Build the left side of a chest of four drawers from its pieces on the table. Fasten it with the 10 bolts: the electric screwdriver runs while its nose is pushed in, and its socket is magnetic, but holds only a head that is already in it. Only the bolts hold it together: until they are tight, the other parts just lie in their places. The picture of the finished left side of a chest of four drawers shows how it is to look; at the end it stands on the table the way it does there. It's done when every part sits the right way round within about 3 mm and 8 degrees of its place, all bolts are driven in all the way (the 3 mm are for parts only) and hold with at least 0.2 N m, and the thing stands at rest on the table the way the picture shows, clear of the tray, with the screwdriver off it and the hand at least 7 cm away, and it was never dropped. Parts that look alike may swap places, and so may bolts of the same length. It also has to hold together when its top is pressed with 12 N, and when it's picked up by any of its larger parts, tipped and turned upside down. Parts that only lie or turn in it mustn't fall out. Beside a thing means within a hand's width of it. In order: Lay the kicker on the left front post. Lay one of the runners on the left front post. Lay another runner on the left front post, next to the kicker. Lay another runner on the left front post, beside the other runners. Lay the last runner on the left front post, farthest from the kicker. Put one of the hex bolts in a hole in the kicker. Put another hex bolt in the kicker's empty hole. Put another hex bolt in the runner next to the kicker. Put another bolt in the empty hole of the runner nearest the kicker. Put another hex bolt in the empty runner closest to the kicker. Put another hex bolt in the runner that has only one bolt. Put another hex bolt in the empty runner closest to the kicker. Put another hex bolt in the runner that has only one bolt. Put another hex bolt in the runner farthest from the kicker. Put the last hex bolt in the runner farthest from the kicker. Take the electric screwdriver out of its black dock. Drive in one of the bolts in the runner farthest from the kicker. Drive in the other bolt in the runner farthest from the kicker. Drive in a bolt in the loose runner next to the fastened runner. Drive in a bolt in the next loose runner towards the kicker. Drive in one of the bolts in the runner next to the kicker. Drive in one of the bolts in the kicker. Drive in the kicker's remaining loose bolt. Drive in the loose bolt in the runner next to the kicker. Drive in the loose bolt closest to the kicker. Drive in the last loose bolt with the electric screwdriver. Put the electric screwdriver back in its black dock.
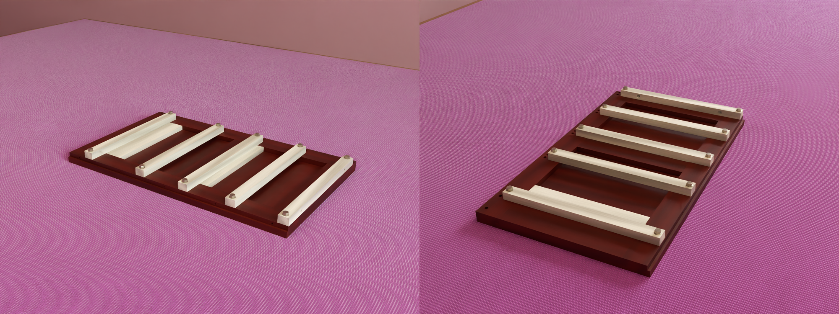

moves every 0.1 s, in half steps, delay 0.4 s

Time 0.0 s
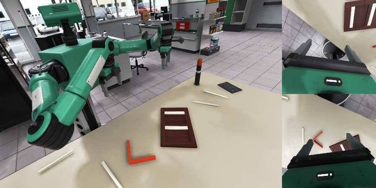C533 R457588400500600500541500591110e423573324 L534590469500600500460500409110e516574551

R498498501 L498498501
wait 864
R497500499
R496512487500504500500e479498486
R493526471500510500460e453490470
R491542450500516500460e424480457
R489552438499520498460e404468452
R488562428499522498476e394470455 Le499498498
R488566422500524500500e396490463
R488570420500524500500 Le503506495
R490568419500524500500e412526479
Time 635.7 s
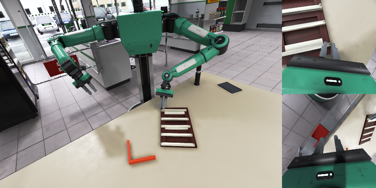C533 R409615443541591500591459501033e337544520 L521652433474580446412503547013e618567474

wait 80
L501484504
L501462504
L503444501e509462495
L503434501
L503438501
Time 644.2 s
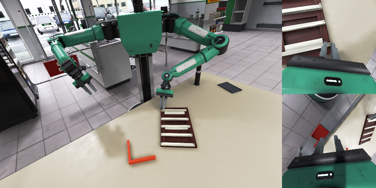C533 R409615444541591500591459501033e337544520 L521652433474580446412503547013e618567474

L501452502
L500468500
L501486502
hold
hold
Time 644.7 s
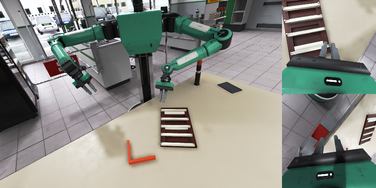C533 R409615444541591500591459501033e337543520 L521636433474580446412503547013e621557473

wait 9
B503494507
B508483522
B514470538
B519459551
B524451561
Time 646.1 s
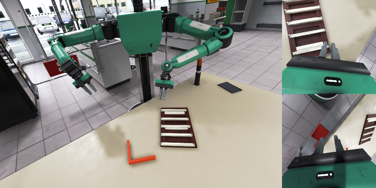C533 R409615443541591500591459501033e337543518 L521635433474580446412503547013e621556473

B527446567
B528446569
B526449565
B522456556
B517465545
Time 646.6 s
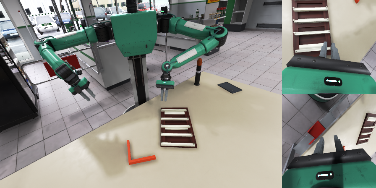C533 R412615419541591507590459517033e328543476 L524635429484580442405503530013e615556487

B511477530
B505489514
hold
hold
hold
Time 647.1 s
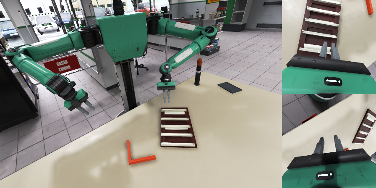C533 R422616392538591516584459535033e327543434 L529635424496580440401503510013e607556500

hold
hold
hold
hold
hold
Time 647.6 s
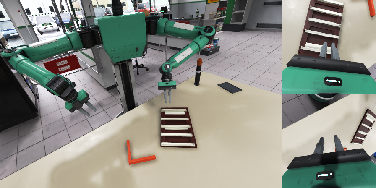C533 R423615391538591516584459536033e327543433 L530635424497580440400503509013e606556500

hold
hold
hold
hold
hold
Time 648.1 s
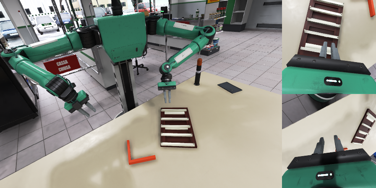C533 R422615390538591516584459536033e327543433 L529635424497580440400503509013e606556500

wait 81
L503498501
L518498499
L542498493500498500500
L568500489503498501500
L589502489503498501500e523470541
L601504494503496501500
L609506502
L610504510502496499500e522470556
